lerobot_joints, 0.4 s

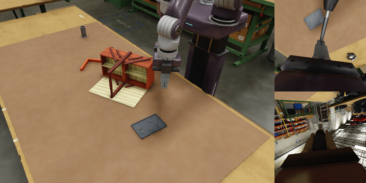R joints -48 39 57 91 -1 -90 0, 383 165 300, 67 74 -12, -74 67 0, 34. L joints 10 27 34 81 0 37 38, 476 267 295, 0 1 -100, -74 67 0, 2. Torso joints 865. Base. Camera 944 729 802, -45 -62 -64, -80 59 0
{"right_j1.pos": -47.6, "right_j2.pos": 39.1, "right_j3.pos": 56.7, "right_j4.pos": 91.3, "right_j5.pos": -0.5, "right_j6.pos": -90.2, "right_j7.pos": 0.0, "right_grip.pos": 36, "left_j1.pos": 10.4, "left_j2.pos": 27.3, "left_j3.pos": 34.5, "left_j4.pos": 80.9, "left_j5.pos": -0.3, "left_j6.pos": 36.9, "left_j7.pos": 37.6, "left_grip.pos": 2, "t1.pos": 865.2, "forward.pos": 0.0, "left.pos": 0.0, "turn_left.pos": 0.0}

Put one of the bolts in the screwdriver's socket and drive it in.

{"right_j1.pos": -47.5, "right_j2.pos": 39.2, "right_j3.pos": 56.4, "right_j4.pos": 91.0, "right_j5.pos": -0.7, "right_j6.pos": -89.9, "right_j7.pos": 0.0, "right_grip.pos": 0, "left_j1.pos": 10.2, "left_j2.pos": 26.9, "left_j3.pos": 34.6, "left_j4.pos": 81.4, "left_j5.pos": 0.2, "left_j6.pos": 37.2, "left_j7.pos": 37.3, "left_grip.pos": 0, "t1.pos": 865.3, "forward.pos": 0.1, "left.pos": 0.0, "turn_left.pos": 0.0}
